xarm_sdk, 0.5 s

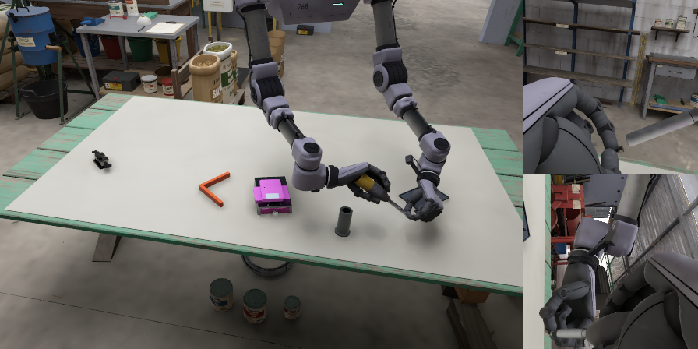R 539 2 168, 69 57 -45, -36 81 46, 24, tips 15 25 124, 22 64 125, 5 64 125, -12 59 122, -31 59 109. L 590 79 91, 17 -74 -65, -95 4 -30, 0, tips 16 -41 108, 21 -53 109, 5 -44 65, -12 -42 57, -28 -39 52. Base. Camera 1219 -605 827, -77 28 -58, 33 94 1
right.set_servo_cartesian([538.6, 1.7, 168.3, 134.3, 49.8, 166.2])
right.set_gripper_position(214)
right.move_thumb(14.7, 24.6, 124.3)
right.move_index(22.0, 64.0, 124.7)
right.move_middle(5.0, 63.7, 125.3)
right.move_ring(-11.8, 58.8, 121.7)
right.move_little(-30.6, 59.2, 109.4)
left.set_servo_cartesian([589.7, 79.3, 90.9, -155.4, -44.6, -110.2])
left.set_gripper_position(0)
left.move_thumb(16.3, -41.4, 107.7)
left.move_index(21.4, -53.2, 108.9)
left.move_middle(5.0, -44.4, 64.7)
left.move_ring(-11.7, -42.5, 57.4)
left.move_little(-27.6, -39.5, 52.2)
base.move(0.0, 0.0, 0.0)

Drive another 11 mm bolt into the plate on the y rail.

right.set_servo_cartesian([538.9, 1.7, 169.0, 134.4, 49.8, 166.3])
right.set_gripper_position(84)
right.move_thumb(18.8, 63.6, 108.3)
right.move_index(21.0, 44.1, 116.8)
right.move_middle(4.0, 48.9, 119.2)
right.move_ring(-11.9, 58.7, 121.8)
right.move_little(-31.0, 59.1, 109.4)
left.set_servo_cartesian([589.7, 79.6, 90.8, -155.4, -44.5, -110.3])
left.move_thumb(16.6, -43.5, 106.8)
left.move_index(21.5, -49.5, 106.8)
left.move_middle(5.0, -44.4, 65.2)
left.move_ring(-11.6, -42.5, 57.3)
left.move_little(-27.4, -39.7, 52.8)
base.move(-5.1, -7.2, 1.0)
